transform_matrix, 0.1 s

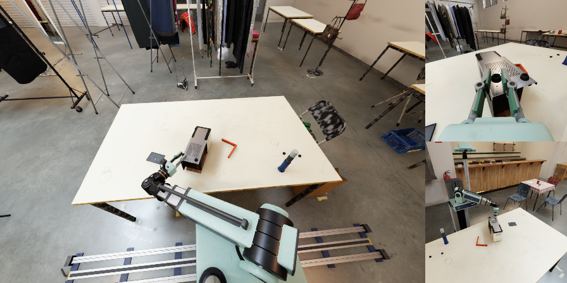R 502 302 953, 77 -64 -3, -64 -77 0, 20. Base. Camera 30 163 1658, 62 -5 -78, -9 -100 0
matrix: 0.021 -0.641 0.767 0.502 -0.020 -0.767 -0.641 0.302 1.000 -0.002 -0.029 0.953; gripper: 0.020
base: 0.000 0.000 0.000

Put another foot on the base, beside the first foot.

matrix: 0.021 -0.641 0.767 0.503 -0.020 -0.767 -0.641 0.302 1.000 -0.002 -0.029 0.946; gripper: 0.014
